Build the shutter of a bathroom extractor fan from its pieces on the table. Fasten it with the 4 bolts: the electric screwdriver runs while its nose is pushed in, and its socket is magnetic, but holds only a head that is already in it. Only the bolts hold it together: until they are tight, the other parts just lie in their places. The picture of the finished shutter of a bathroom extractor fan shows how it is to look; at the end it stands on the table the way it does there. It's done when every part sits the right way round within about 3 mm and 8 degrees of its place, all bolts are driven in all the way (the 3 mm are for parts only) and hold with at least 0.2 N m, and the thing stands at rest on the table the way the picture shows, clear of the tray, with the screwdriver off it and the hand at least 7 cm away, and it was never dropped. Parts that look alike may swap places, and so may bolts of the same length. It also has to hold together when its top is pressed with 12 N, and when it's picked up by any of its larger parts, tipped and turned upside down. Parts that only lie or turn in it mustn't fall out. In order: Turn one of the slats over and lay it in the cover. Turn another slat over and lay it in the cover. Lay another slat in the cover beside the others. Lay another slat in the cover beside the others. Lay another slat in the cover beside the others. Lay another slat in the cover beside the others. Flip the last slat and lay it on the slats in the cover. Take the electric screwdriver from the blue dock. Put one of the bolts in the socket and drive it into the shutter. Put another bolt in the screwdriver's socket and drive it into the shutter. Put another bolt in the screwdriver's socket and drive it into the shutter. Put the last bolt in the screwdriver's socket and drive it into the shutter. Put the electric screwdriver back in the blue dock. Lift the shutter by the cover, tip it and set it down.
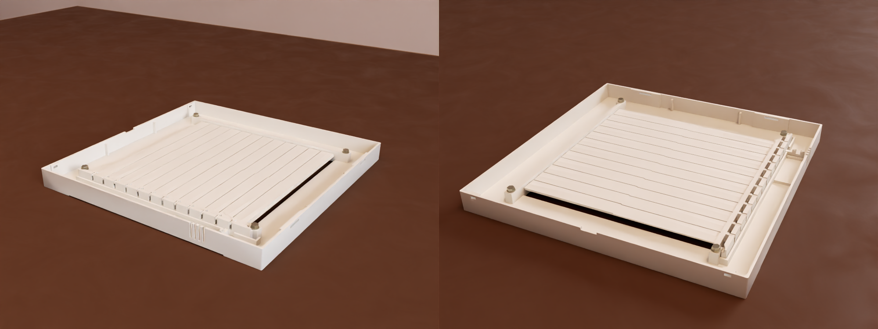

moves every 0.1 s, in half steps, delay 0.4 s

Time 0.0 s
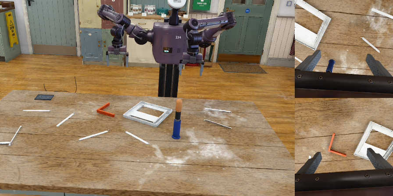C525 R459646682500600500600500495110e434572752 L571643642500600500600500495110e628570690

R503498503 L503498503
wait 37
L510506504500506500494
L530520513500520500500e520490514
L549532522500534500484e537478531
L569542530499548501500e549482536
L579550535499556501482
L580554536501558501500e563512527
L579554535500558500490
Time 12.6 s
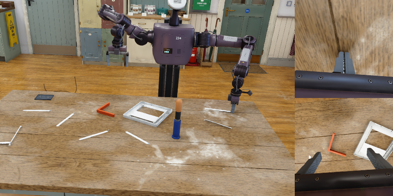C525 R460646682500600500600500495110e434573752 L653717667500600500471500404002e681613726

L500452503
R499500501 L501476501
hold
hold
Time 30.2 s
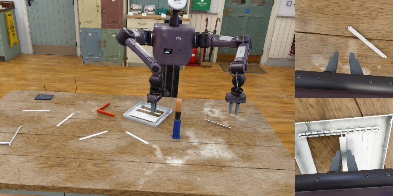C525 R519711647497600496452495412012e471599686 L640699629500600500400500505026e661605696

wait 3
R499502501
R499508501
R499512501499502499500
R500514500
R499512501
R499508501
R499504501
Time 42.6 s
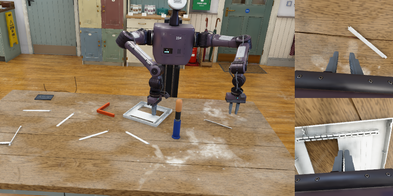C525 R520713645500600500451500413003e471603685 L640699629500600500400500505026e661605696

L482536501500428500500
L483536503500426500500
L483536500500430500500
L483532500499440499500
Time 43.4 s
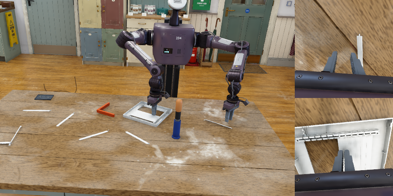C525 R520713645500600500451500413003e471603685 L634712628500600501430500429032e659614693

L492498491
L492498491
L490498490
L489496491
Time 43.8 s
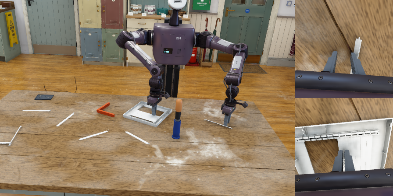C525 R520713645500600500451500413003e471603685 L632716626500600501442500418032e656617690

L487490490
L485480487
L485468490
L484460498
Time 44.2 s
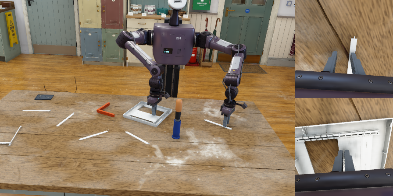C525 R520713645500600500451500413003e471603685 L630716623500600501442501419032e653618688

L483462506
L489476506
L496492504
hold
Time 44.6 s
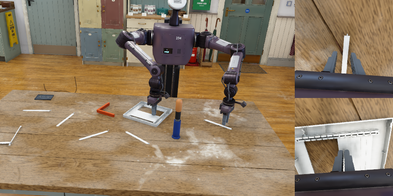C525 R520713645500600500451500413003e471603685 L627711620500600501442500419032e650616686

hold
hold
hold
hold
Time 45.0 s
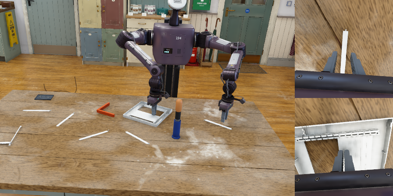C525 R520713645500600500451500413003e471603685 L625707621500600500442500419032e651614686

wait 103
L499498504500500500492
L481502515e494496497
L459506529
L443506539499498499500
L436508546
L433508549500498500492
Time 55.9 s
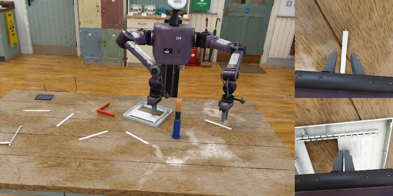C525 R520713645500600500451500413003e471603685 L625707621500600501442500419032e651614686

L435508548
L440512542
L447516538
L466520525
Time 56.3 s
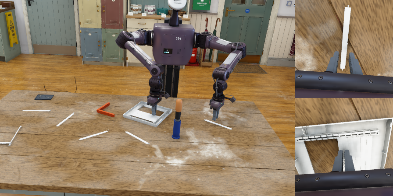C525 R520713645500600500451500413003e470603685 L612709630501600500443500418017e652615687

L486524511
L499522504500500500503
L500516503
L499508501
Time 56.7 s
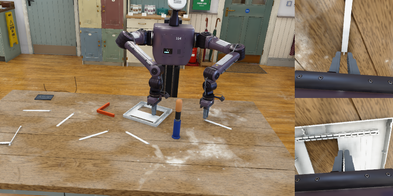C525 R520713645500600500451500413003e470603685 L600713638500600500443500418015e650617686

L499502501
L500498503500500500503
L500498503500500500492
hold
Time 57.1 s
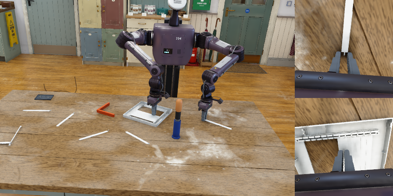C525 R520713645500600500451500413003e470603685 L599717639500600500443500418015e649620685

hold
L499498501500500500496
hold
L500498503500500500497
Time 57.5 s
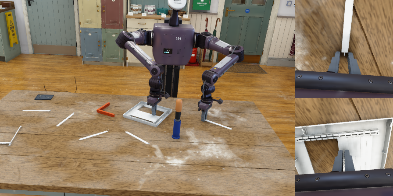C525 R520713645500600500451500413003e470603685 L599717639500600500443501418016e649620685

hold
hold
hold
hold
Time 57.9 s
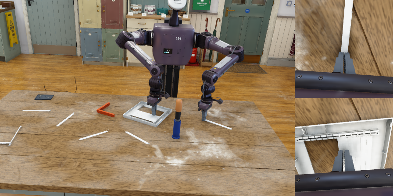C525 R520713645500600500451500413003e470603685 L599717639500600500443501418002e649620685

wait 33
R500498503500500500506 L499498501
R500478503500500497500 L499480501
R500446500500498494500 L497452503e503470500
R509428497497490477500e457472525 L489428503500496511500e513452507
R523424495496480453509 L480414503501494524500
R531426489491476439500 L463412500504490541500
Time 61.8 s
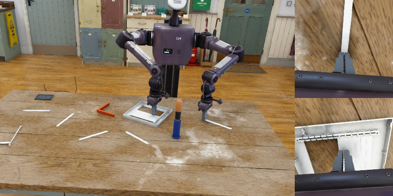C525 R520713645500600500451500413003e470603685 L599717639500600500443501418002e649620685

R530440490486474432505 L449422502508486557500
R531440486482474428500 L443422500509484567500
R533438485479476428504 L443420497511484571500e543520541
R531436486477478431500 L446418497514486571500
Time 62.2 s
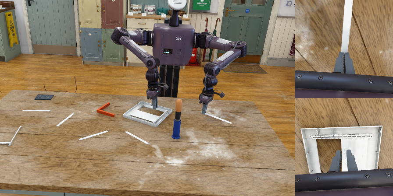C525 R523699644519598499459507409012e460598691 L597703639491600500445495416002e653612688

R528434486472480429507 L448418498515488569500
R526436486471484428500 L448418501515488569500
R523432486469490429500 L449412500516490571500
R518440490472494438500 L453414498518492569500
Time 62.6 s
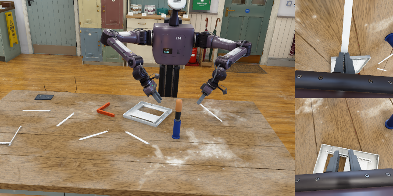C525 R530685641566575496483511402021e442605703 L585685638447585503462479410002e664614698

R511452492476496447500 L458418500518494567500
R507468496483498466500 L467430501516496557500
L476446501514498543500
R501498501499500496500 L484466501507500527500
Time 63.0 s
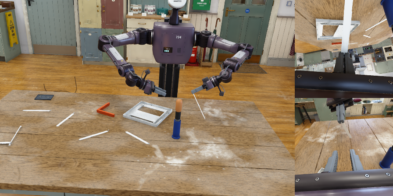C525 R536670637595530495497494400028e437618709 L573667638411546504483475405002e670622705

L491488503503500511500
hold
hold
L500498503
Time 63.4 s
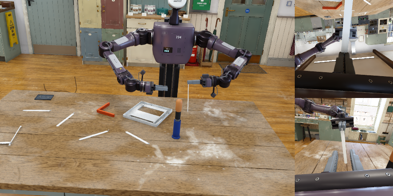C525 R538663636600504495496483402028e438627710 L566651637400506505494482402002e669633709

hold
R500498503
hold
hold
hold
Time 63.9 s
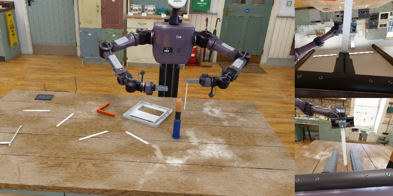C525 R538663636600504495496483402028e438627710 L565650637400501505495483402002e669635709

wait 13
R503498503500500500493
R524498502
R550498499
R564498499500502497500
R569498499
R568498501
R566498499
R555498499
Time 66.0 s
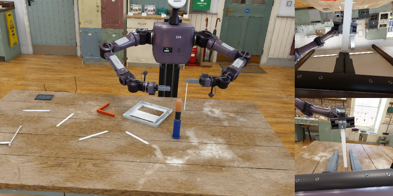C525 R543663636600503495496483402021e440628708 L565650637400501505495483402002e669635709

R542498500
R528498500
R520500500
R510500501
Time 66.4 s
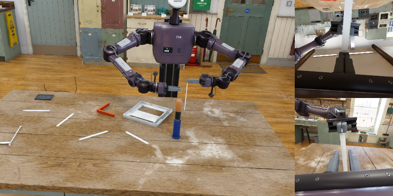C525 R559663635600502494495483402021e447631702 L565650637400501505495483402002e669635709

hold
hold
R497498503500500500479
hold
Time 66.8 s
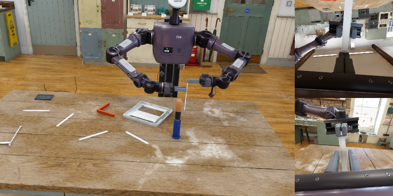C525 R567663634600502494495483402021e451632699 L565650637400501505495483402002e669635709

hold
hold
hold
hold
hold
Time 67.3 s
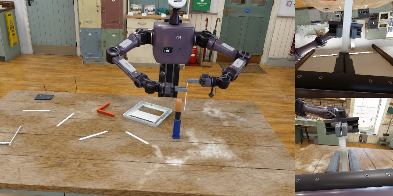C525 R567663635600502494495483402014e451632699 L565650637400501505495483402002e669635709

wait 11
L500500503500500500524
hold
hold
L499498501
hold
R500498503
R487500504 L514498503
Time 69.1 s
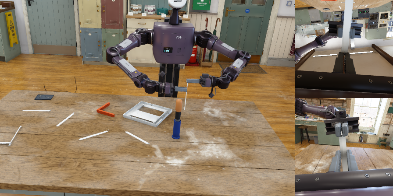C525 R567663634600502494495483402013e451632699 L565650637400501505495483402011e669635709

R465502507501500504500 L544500502
R448516512508500517500 L569510502500500492500
R443536519518502538500 L582528506497500475500
R443554522524506555500 L588546512498500458500
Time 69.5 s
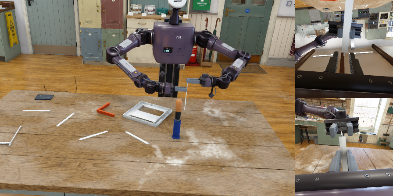C525 R567663634600502494495483402013e451632699 L566650637400501505495483402026e669635709

R445562524526510564500 L588564518498500443500
R443564525528512568500 L588574518496500433500
R443562525526516570500 L590576518496502431500
R440562525523518569500e527438476 L593578521498502429500
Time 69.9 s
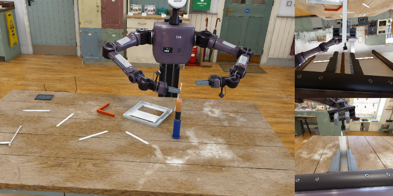C525 R555669637597523494495492400013e445626702 L582655637401514504493483402026e673629713

R440562525519520568500 L595576522498500429500e497472491
R438558525516524568500e551456461 L596574523496500431500
R438554525515526569500 L597572522496502431500
R439560526512526567500 L597572519498502429500
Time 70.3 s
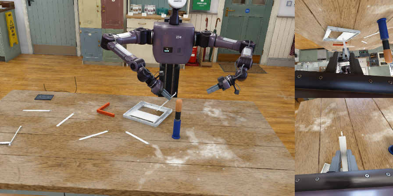C525 R543684642572569493484507401013e443611702 L602671641419559503486486402026e676617714

R445558521507526561500 L593560515496502433500e489484480
R457562519502520548500 L581550513496502442500e489478480
R477560511501510527500e551528472 L559538512498500455500e487480479
R490548507500504511500 L535524507499500470500
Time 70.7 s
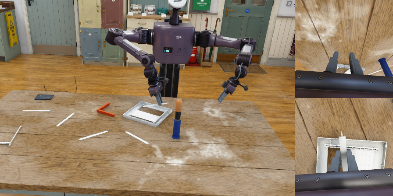C525 R529697647527596494463505407013e453601695 L624688646459591502481493402026e676613715

R497520503 L514506503497500486500
L500500503499500496500
R501500504
hold
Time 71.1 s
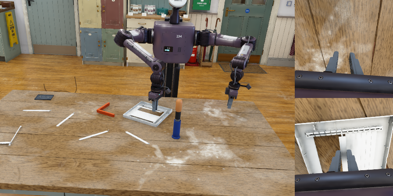C525 R521710650497600495452495413013e467601686 L640698649496600501479500402026e675609712

L499498501
hold
hold
hold
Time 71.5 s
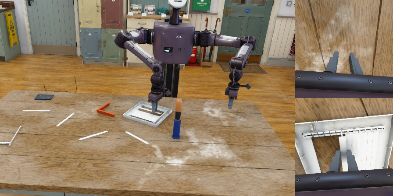C525 R521711650496600495452494413013e468603686 L641699649499600501479500402026e674609711

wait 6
R499502501
R499510504500500497500
R499514504
R497512503501500499500
R499508501
R500508503
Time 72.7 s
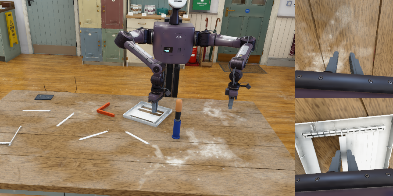C525 R521712650497600495452494413013e468603686 L641699649499600501479500402026e674609711

hold
hold
R499500501
hold
